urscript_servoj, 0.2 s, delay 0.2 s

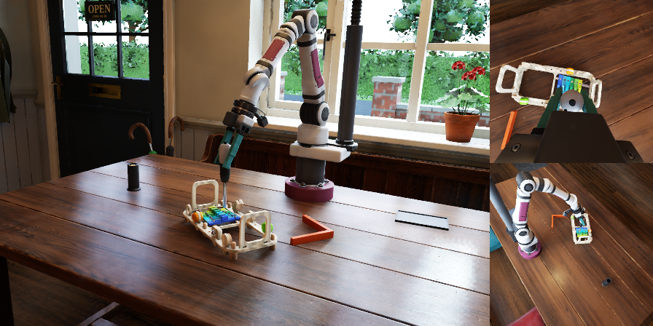R joints 11 13 120 -24 28 23, 405 -109 185, 38 -19 -91, -45 -89 0, 35. Camera 1375 488 471, -85 -46 -24, -49 87 3
servoj([0.1942, 0.2287, 2.0990, -0.4264, 0.4805, 0.4069])
rq_move(145)

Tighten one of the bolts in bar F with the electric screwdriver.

servoj([0.1923, 0.2329, 2.1038, -0.4295, 0.4706, 0.4159])
rq_move(252)
